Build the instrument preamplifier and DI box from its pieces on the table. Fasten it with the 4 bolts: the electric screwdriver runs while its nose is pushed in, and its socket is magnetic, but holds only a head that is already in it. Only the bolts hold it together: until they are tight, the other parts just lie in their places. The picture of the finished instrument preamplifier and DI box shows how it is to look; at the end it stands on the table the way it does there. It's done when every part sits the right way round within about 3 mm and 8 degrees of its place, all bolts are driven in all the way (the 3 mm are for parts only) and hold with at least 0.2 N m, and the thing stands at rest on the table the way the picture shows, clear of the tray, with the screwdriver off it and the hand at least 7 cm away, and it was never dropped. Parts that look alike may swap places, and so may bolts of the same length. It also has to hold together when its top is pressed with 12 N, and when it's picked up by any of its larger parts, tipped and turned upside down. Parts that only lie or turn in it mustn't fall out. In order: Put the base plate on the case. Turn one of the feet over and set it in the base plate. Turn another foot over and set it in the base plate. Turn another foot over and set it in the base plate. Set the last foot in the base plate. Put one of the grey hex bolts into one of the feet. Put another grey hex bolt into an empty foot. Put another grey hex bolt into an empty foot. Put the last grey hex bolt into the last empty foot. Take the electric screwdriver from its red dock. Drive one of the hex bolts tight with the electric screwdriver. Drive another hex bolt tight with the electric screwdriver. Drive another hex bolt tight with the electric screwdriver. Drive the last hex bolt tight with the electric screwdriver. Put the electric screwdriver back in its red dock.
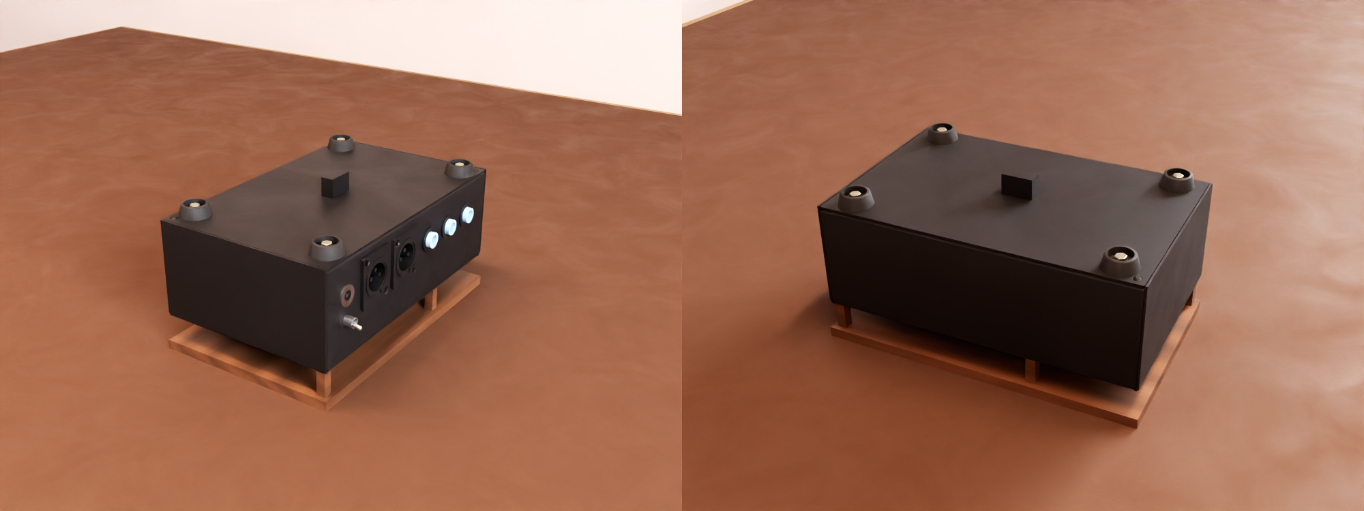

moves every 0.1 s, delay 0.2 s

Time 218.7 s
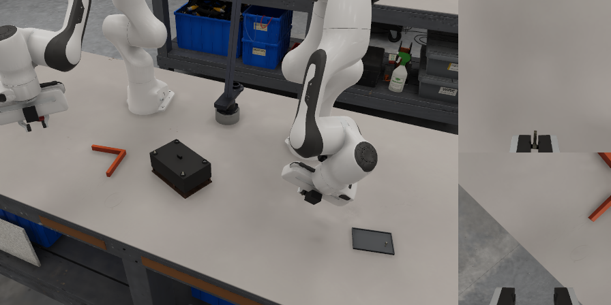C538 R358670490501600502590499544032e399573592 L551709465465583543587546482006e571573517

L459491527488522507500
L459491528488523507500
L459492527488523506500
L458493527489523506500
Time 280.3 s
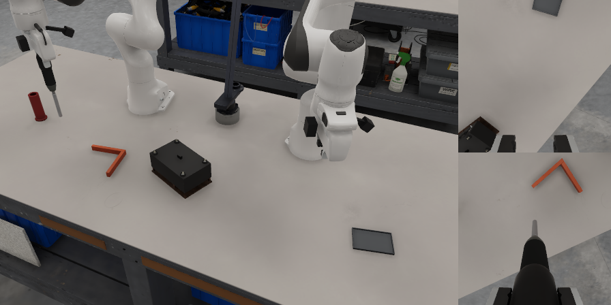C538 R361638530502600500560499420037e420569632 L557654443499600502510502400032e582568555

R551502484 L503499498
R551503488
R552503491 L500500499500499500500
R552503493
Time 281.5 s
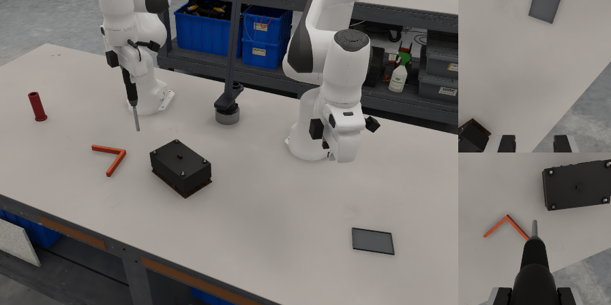C538 R427645521502600500560499420037e426571638 L559653441500600501514500401032e582568554

R539509512
R529507509
R519505506
R511504503
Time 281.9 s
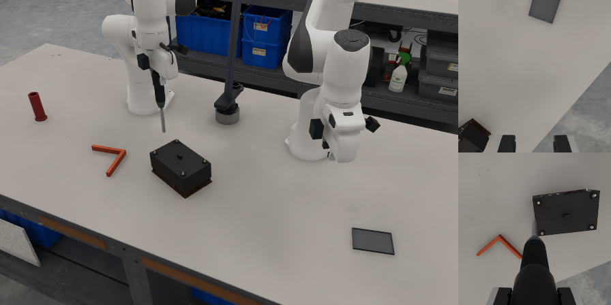C538 R447650526501600500560499420037e427572641 L559653441500600501514500401032e582568554

R506504501500500500500
R503504500
R501503500
hold
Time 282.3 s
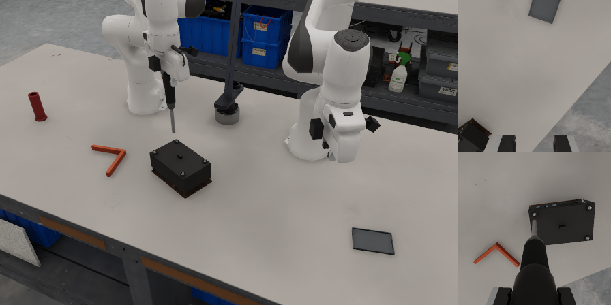C538 R453652528501600500560499420037e427572641 L559653441500600501514500401032e582568554

hold
hold
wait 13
R501501501
R503505503
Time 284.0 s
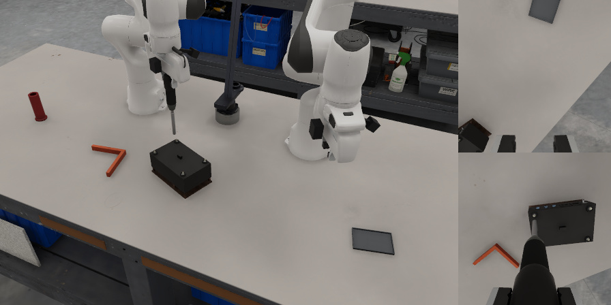C538 R453653528501600500560499420037e427572640 L559653441500600501514500401032e582568554

R504509504
R502510503
R500509501
R500508500
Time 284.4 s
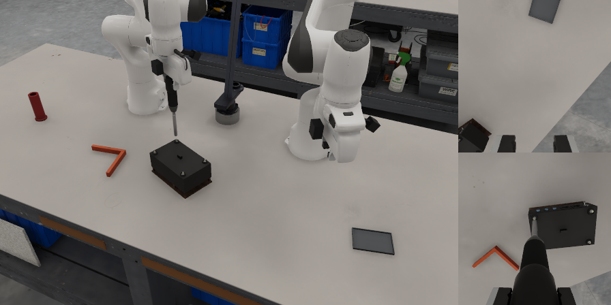C538 R454656529501600500560499420037e427572640 L559653441500600501514500401032e582568554

R500506500
R500505499
R500503499
R500502500
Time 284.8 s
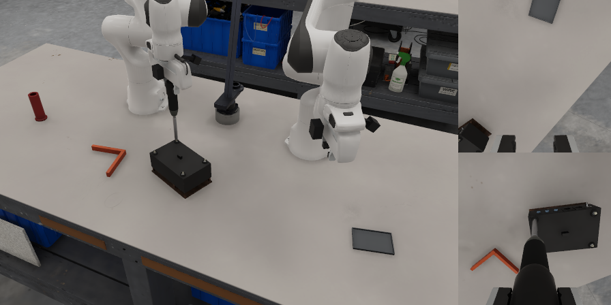C538 R454660529501600500560499420037e427572639 L559653441500600501514500401032e582568554

R500501501
R499501502
R499501502500496500500
R499500502500489500500
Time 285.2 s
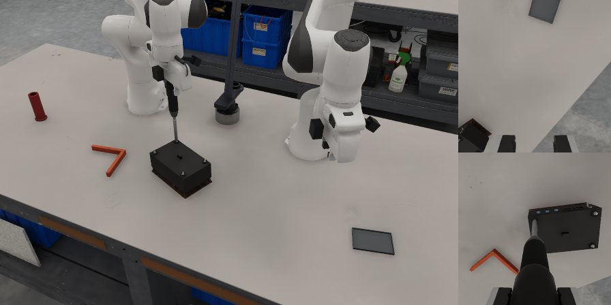C538 R454660529501600500560499420037e427571638 L559653441500600501514500401032e582568554

R499500501500483500500
R500500500501481500500
R500500500501482500500
R500500500501482500500
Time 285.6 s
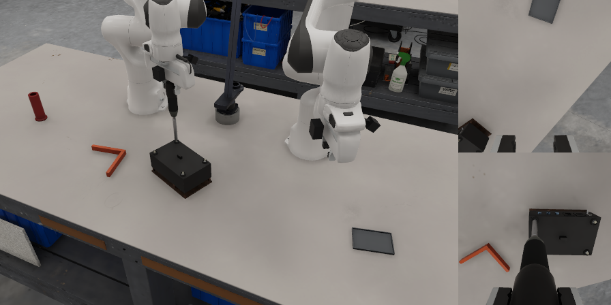C538 R454660529502600499574498432037e426571639 L559653441500600501514500401032e582568554

R500501500501482500500
R500501500501482500500
R500501501501482500500
R500501501500481500500
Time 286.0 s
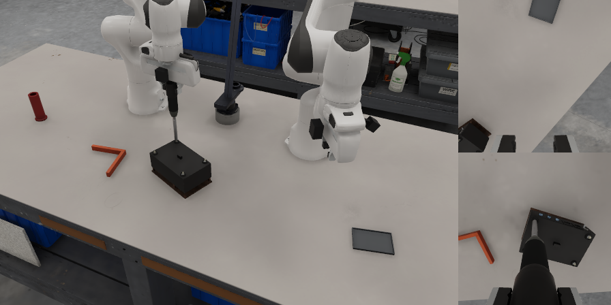C538 R454660529501600500589499455037e424571638 L559653441500600501514500401032e582568554

R500501501501481500500
R499501500501482500500
R500501500501482500500
R500501499501482500500
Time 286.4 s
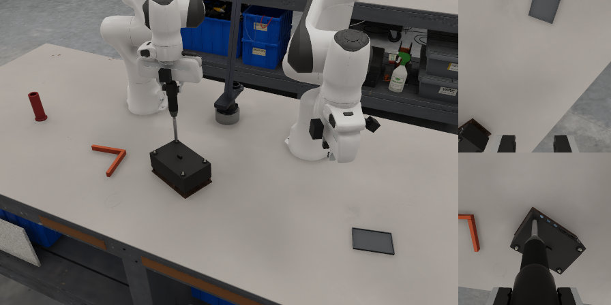C538 R453660529501600500598499482037e421570637 L559653441500600501514500401032e582568554

R501501499501486500500
R502501498
R502501499500499499500
hold
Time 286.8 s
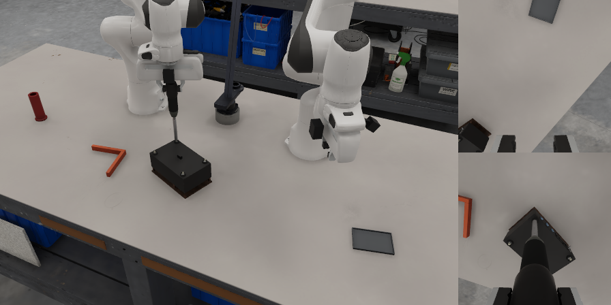C538 R453661529500600501600499505037e420570636 L559653441500600501514500401032e582568554

R500501500
R500504500
R500505500
R500504501
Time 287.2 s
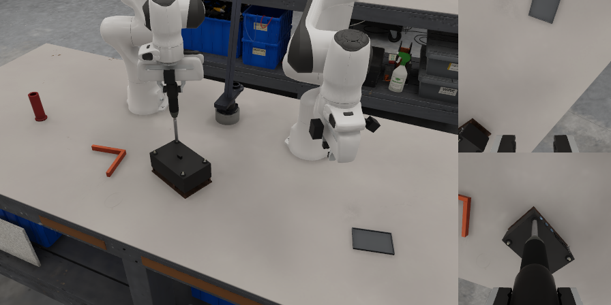C538 R454661529501600501600499505037e420569635 L559653441500600501514500401032e582568554

R500503501
R499504502
R498504502
hold
